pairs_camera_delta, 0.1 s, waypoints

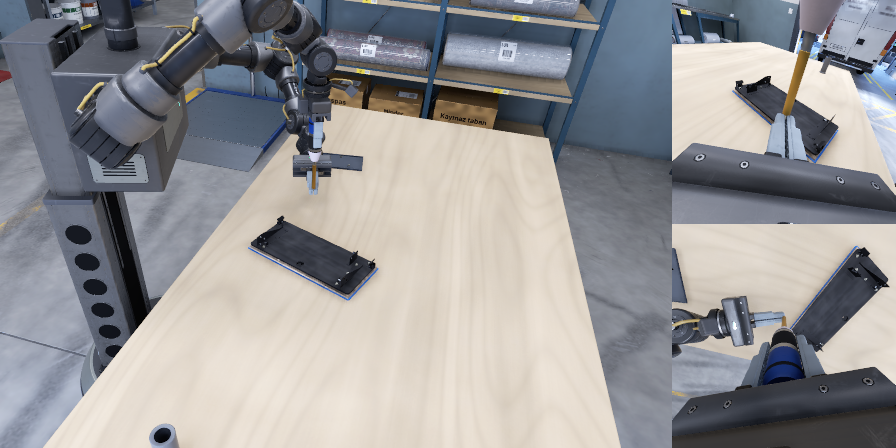R -53 -218 1234, -6 81 59, 26 58 -77, 35. L -63 -96 1336, 7 76 -65, -99 1 -10, 2. Base. Camera 1575, 6 -81 -59

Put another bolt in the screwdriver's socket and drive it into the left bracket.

R: position x=+1 y=-1 z=-1 rotation rx=+0.0 ry=+0.3 rz=+0.4 grip=-10 | L: position x=+0 y=+0 z=+0 rotation rx=-0.3 ry=-0.3 rz=+0.3 grip=+14 | base forward=+0 left=+0 turn_left=+0.0
